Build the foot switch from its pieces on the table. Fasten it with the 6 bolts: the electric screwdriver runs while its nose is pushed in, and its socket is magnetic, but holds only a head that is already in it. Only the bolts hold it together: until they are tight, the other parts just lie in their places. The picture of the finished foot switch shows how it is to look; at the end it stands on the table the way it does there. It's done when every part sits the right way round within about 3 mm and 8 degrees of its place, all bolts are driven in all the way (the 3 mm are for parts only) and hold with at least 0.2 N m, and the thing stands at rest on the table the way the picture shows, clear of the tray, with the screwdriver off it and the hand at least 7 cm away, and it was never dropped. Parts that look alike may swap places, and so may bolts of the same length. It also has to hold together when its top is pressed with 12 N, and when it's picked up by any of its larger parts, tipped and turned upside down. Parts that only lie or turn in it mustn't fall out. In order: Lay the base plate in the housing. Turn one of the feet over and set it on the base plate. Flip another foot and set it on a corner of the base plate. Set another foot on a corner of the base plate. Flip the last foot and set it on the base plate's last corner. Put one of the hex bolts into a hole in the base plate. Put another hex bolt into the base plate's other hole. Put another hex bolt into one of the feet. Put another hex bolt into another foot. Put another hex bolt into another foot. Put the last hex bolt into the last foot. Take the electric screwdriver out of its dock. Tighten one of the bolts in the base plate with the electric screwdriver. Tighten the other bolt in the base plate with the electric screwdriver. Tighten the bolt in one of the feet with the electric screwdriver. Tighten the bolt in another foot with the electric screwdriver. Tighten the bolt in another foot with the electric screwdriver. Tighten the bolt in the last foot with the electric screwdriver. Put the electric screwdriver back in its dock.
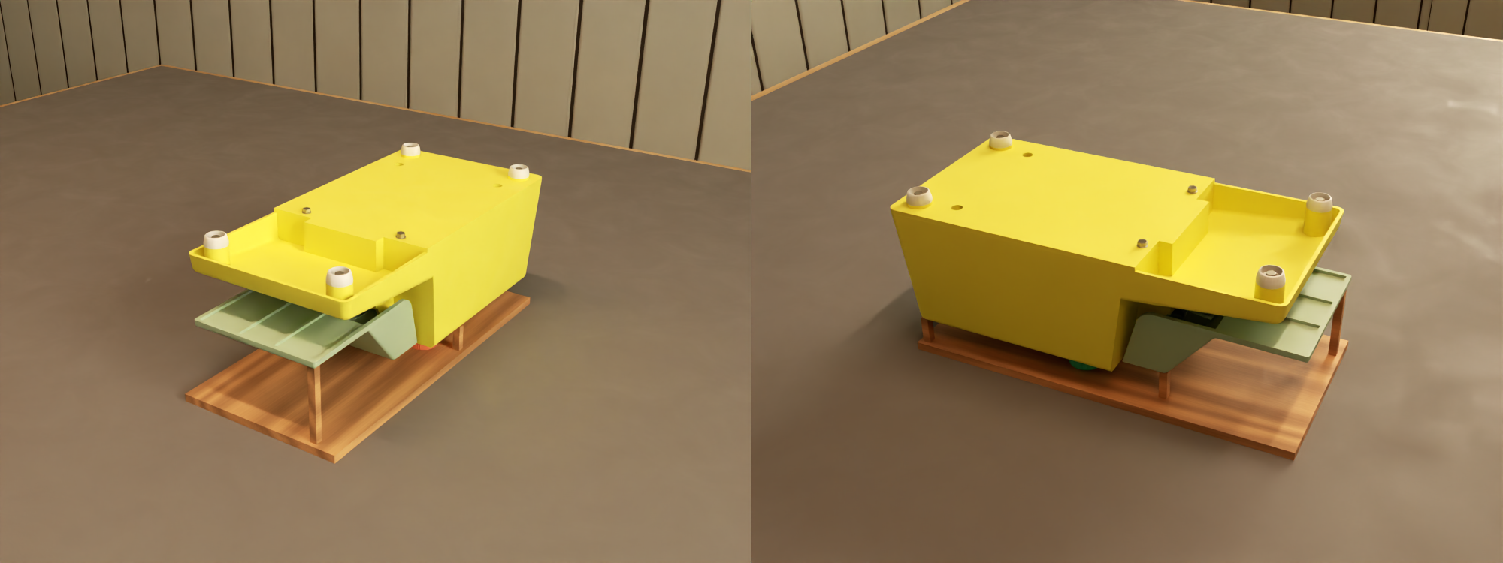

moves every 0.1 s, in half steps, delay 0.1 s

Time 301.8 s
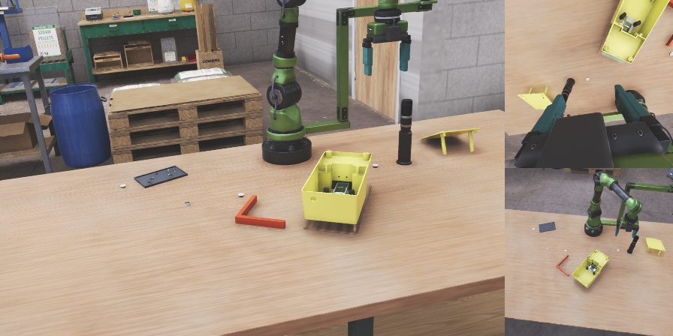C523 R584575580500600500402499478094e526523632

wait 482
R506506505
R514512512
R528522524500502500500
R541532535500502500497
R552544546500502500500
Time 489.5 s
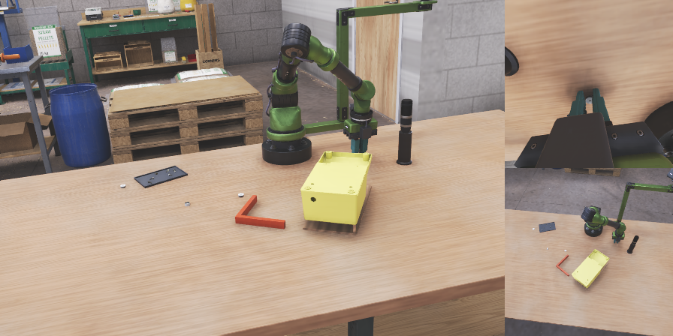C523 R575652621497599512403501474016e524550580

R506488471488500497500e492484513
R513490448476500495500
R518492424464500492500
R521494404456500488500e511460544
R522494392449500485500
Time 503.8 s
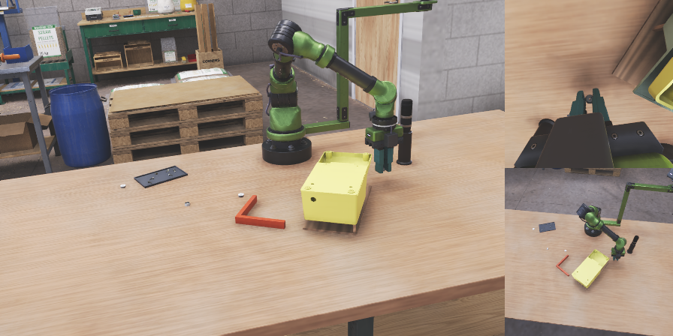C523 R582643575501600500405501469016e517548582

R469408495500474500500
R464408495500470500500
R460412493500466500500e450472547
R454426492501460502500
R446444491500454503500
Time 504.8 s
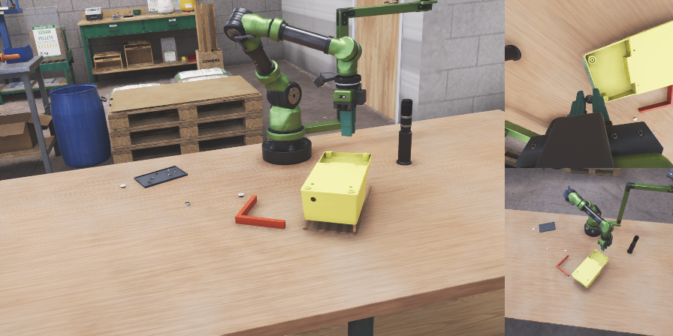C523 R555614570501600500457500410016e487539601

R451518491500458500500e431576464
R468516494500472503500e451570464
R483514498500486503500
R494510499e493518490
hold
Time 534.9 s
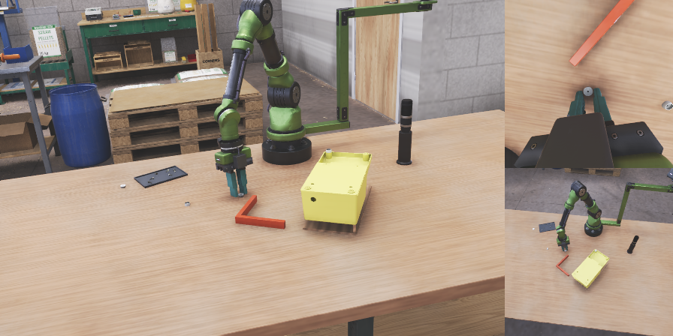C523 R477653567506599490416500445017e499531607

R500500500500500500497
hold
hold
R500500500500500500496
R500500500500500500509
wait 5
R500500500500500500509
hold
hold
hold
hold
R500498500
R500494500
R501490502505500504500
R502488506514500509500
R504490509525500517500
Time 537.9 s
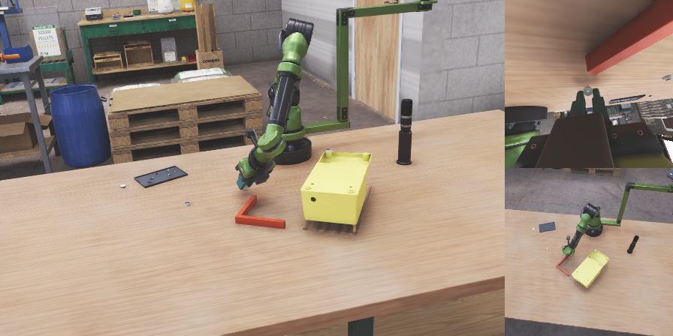C523 R481648574461570559417500445016e526547583

R507508490
R509508488
R509506488
R509504488500500500509
R509504488500500500509
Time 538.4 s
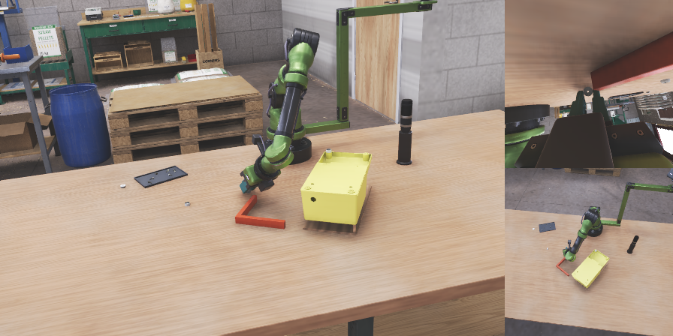C523 R483650571458565563417500445016e528552579

R508504487
R507502490
R504502492
R504502495
hold
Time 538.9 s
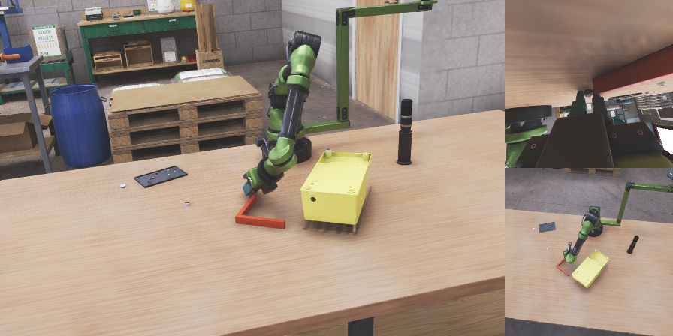C523 R485651568458565563417500445016e529554578

hold
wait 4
R500500500500500500515
R500500500500500500510
hold
hold
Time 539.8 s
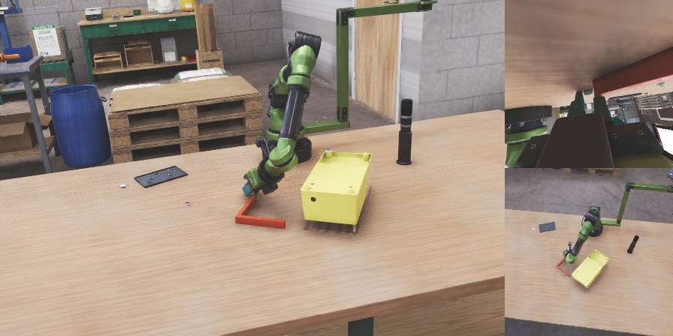C523 R485651568458565563417500445027e529554578

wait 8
R500498500
R500496500499500498500
R500494500494500495500
R502492499483500490500
R502492496472500483505
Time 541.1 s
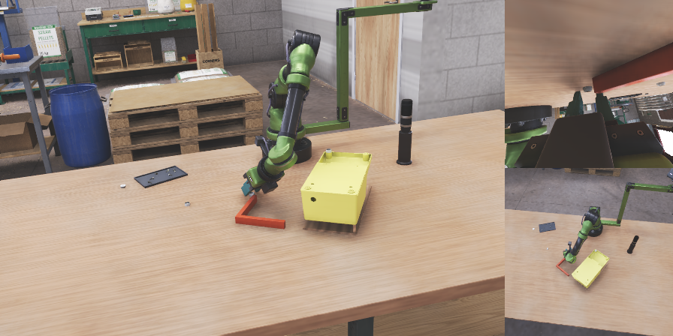C523 R485650568459567562417501445026e529552579

R502496493462500476500
R506500491453500470500
R507500490448500467500
R507500490448500464503
R506498491453500467500
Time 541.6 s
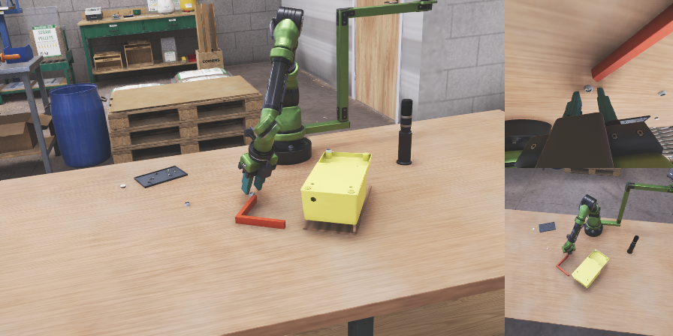C523 R487649566479592532417500445031e519537594

R504498492461500474500
R502498493472500483500
R502498496483502490500
hold
hold
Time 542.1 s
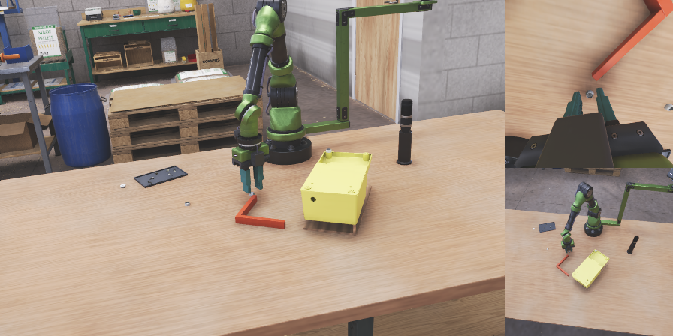C523 R488649564499600501416500445029e509530606

hold
hold
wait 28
R500504500
R500508500500498500503
R498514501
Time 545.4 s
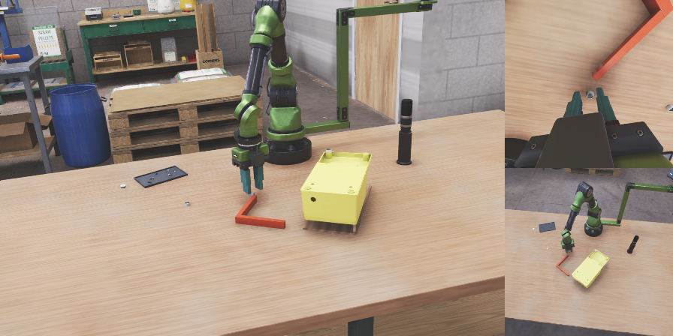C523 R488649564500600500416500445029e509530606

R498516501500500500496
R498516501
R500516500
R500512500500500500506
R500506500
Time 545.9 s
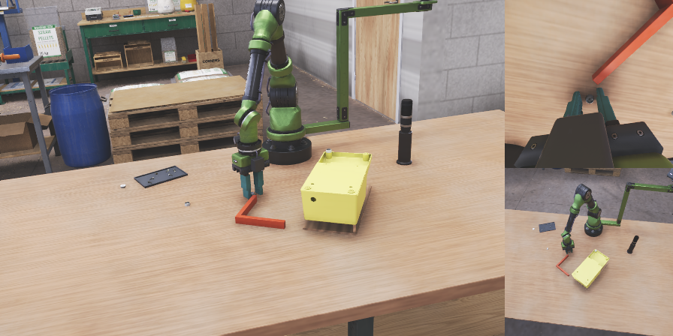C523 R488653565500600500417500445029e508531603

hold
R499504498500500500497
hold
R500504500500500500497
hold
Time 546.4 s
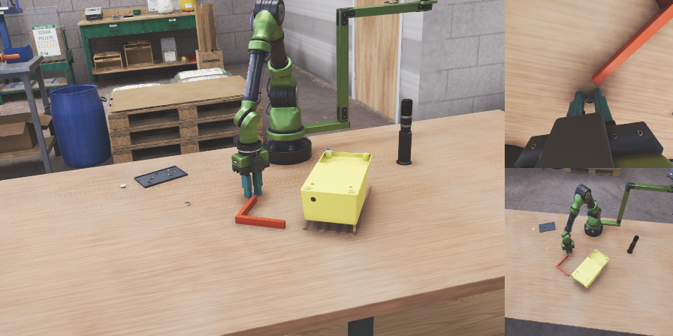C523 R488654564500600500417500445020e508532603

R500504500500500500497
hold
R500504500500500500497
hold
R500504500500500500497
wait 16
R500502500
R500496500
R502486499
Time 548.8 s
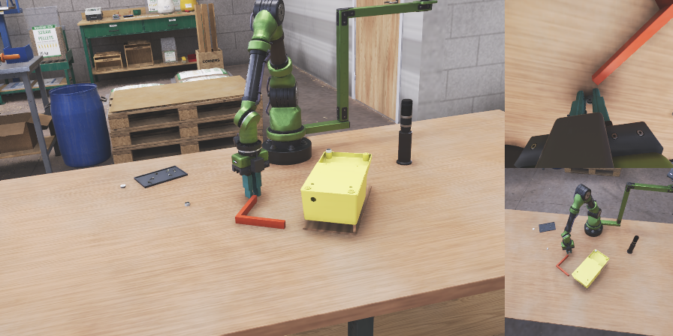C523 R487653564500600500417500445016e508532603

R505472494500498500500
R511462484500496500500
R520452470500492500500
R531446457500488500500
R540446443500484500500
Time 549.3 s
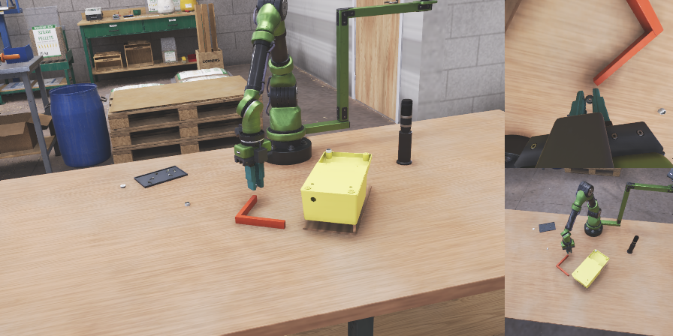C523 R491644560500600500419500441016e510529607

R546448431500480500500
R550448426500480500500
R554452425500480500500
R553454423500478500500
R552458422500478500500
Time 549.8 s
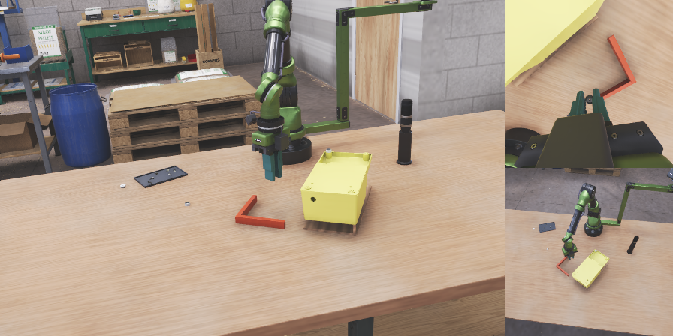C523 R504630541500600500431500427016e515530606

R553460421500478500500
R554464422500478500500
R553470423499478498500
R549476429499480498500
R539486441499484498500
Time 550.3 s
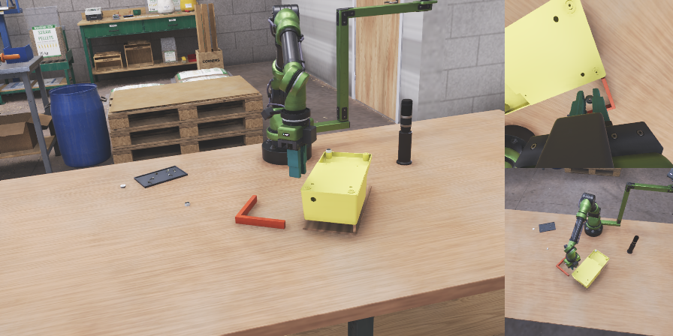C523 R518620519500600501448500415016e518536594

R526494458498490501500
R517502475498494501500
R509504488
hold
hold
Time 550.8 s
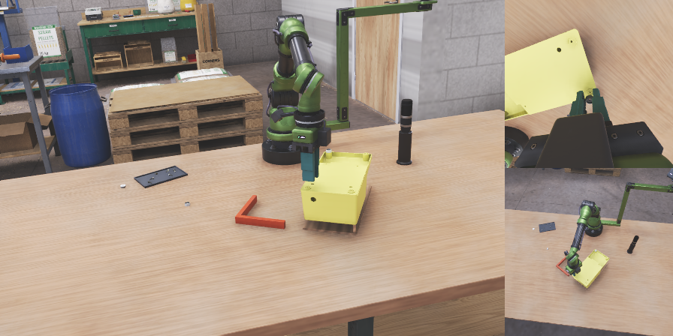C523 R524619511499600500454500411016e521542587

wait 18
R500502500
R500504500
R500510500
R499516498
R497518500
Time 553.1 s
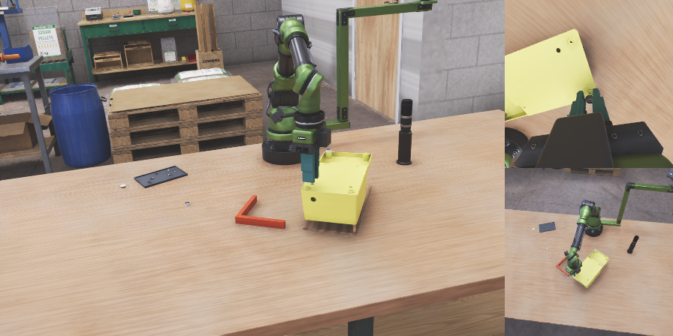C523 R524620511499600500454500411016e520543587

R498520501
R500518500
R500512500
R500508500
hold
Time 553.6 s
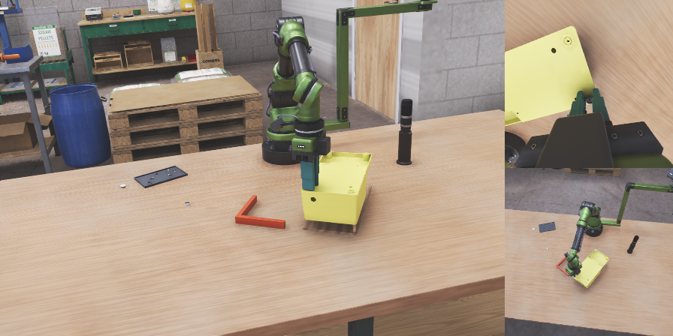C523 R523625511499600500454500411016e520544585

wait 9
R500502500500498500509
hold
hold
hold
hold
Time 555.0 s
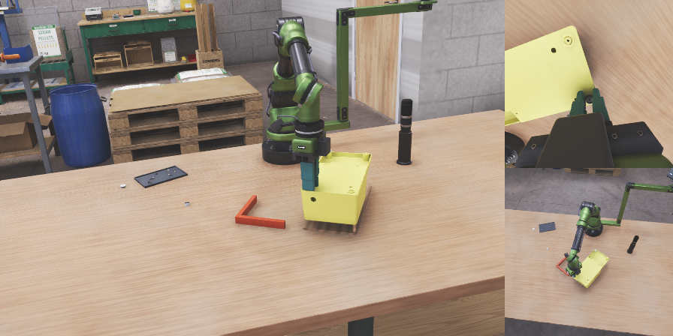C523 R523625511499600500454500411020e520544585

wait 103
R500498500
R500492500
R494484502
R485480506
R466482515500498500500
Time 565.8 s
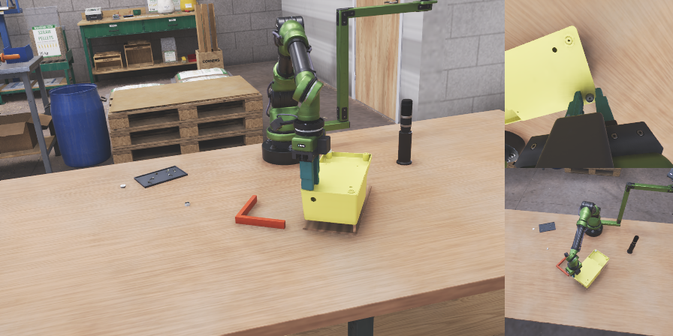C523 R523624511500600500455500411025e520543586

R448486524500496500500
R431490531500494500504e479478526
R417496536500492500500
R410498540500492500500
R407494542500492500500
